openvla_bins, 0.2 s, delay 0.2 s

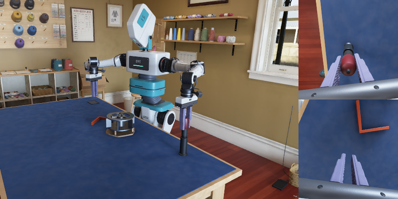R -420 -35 1846, -2 97 25, -49 21 -84, 17. L 189 142 1270, -2 96 26, -73 17 -66, 36. Base. Camera 622, 3 -97 -26

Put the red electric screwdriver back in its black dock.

128 128 128 128 128 128 33 128 128 128 128 128 128 132 128 128 128
